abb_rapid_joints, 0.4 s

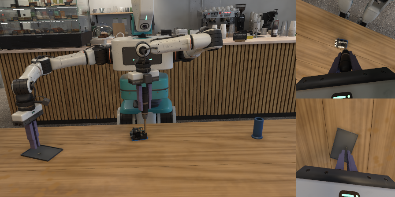R joints 83 61 -87 75 -92 86 -67, 510 -452 47, -1 0 -100, 99 -16 -1, 10. L joints 108 17 -98 103 107 -84 114, 385 15 159, 0 -1 -100, -50 86 0, 31. Torso joints 286. Base. Camera 1406 72 552, -94 -4 -33, -3 100 -4
T_ROB_R: MoveAbsJ [82.7,61.1,-87.3,74.5,-92.2,85.8,-67.2], vmax, fine, tool0;
T_ROB_R: g_MoveTo 9.7;
T_ROB_L: MoveAbsJ [108.2,16.9,-97.6,103.2,106.8,-84.0,114.4], vmax, fine, tool0;
T_ROB_L: g_MoveTo 30.6;
Set_torso [286.0];
Set_base [0.0,0.0,0.0];

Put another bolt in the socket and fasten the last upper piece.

T_ROB_R: MoveAbsJ [82.7,61.0,-87.3,74.4,-92.2,85.8,-67.2], vmax, fine, tool0;
T_ROB_R: g_MoveTo 9.9;
T_ROB_L: MoveAbsJ [107.9,17.0,-97.9,103.4,106.4,-83.6,114.5], vmax, fine, tool0;
T_ROB_L: g_MoveTo 20.7;
